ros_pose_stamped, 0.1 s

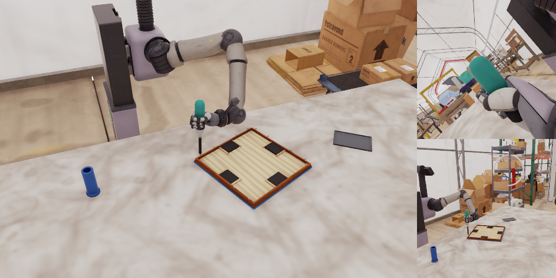R 74 -533 194, -69 -72 11, -71 70 9, 0, tips 30 49 89, 16 28 65, 5 26 63, -7 23 60. Base. Camera -233 -1495 914, 28 74 -61, 94 -35 0
pose: {position: {x: 0.0737, y: -0.5326, z: 0.1942}, orientation: {x: 0.291, y: -0.602, z: 0.259, w: 0.697}}
gripper: {position: 0.0000}
thumb: {thumb_x: 0.0300, thumb_y: 0.0493, thumb_z: 0.0887}
index: {index_x: 0.0163, index_y: 0.0280, index_z: 0.0647}
middle: {middle_x: 0.0047, middle_y: 0.0259, middle_z: 0.0634}
ring: {ring_x: -0.0073, ring_y: 0.0228, ring_z: 0.0599}
base: {forward: 0.0000, left: 0.0000, turn_left: 0.000}

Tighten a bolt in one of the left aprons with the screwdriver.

pose: {position: {x: 0.0716, y: -0.5316, z: 0.1903}, orientation: {x: 0.292, y: -0.604, z: 0.258, w: 0.695}}
thumb: {thumb_x: 0.0289, thumb_y: 0.0605, thumb_z: 0.0823}
index: {index_x: 0.0163, index_y: 0.0359, index_z: 0.0417}
middle: {middle_x: 0.0050, middle_y: 0.0380, middle_z: 0.0444}
ring: {ring_x: -0.0072, ring_y: 0.0345, ring_z: 0.0396}
base: {forward: 0.0001, left: -0.0001, turn_left: 0.000}
